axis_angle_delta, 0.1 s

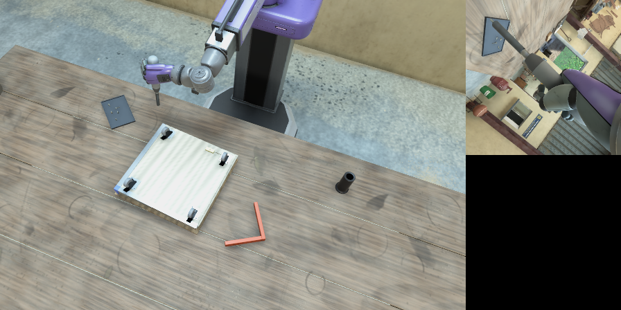R 529 -256 264, -62 -78 -8, 78 -61 -14, 0, tips 35 65 102, 19 32 74, 6 29 74, -9 26 69, -20 27 70. Base. Camera 1275 283 1107, -51 -14 -85, -35 94 5

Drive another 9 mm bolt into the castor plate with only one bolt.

position: 1.6 4.3 0.9; rotation: 0.04 -0.09 1.00 4.5; gripper: 0.0; thumb: -0.1 0.2 0.0; index: 0.1 0.0 -0.1; middle: 0.0 0.0 0.1; ring: 0.0 0.3 -1.6; little: 0.2 -0.1 -2.0
